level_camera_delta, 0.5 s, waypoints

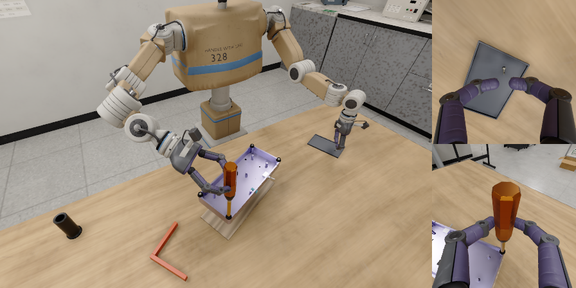R 22 412 317, 84 45 -32, -36 0 -93, 22, tips 0 -19 145, 0 19 146. L 544 679 721, 7 100 -2, -25 0 -97, 13, tips 0 15 130, 0 -14 131. Base. Camera 717, -1 68 74, 100 2 0

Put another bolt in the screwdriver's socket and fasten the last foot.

R501502499500500500485t500527487i500460477 L500500500500500500501t500500500i500500500 B500500500
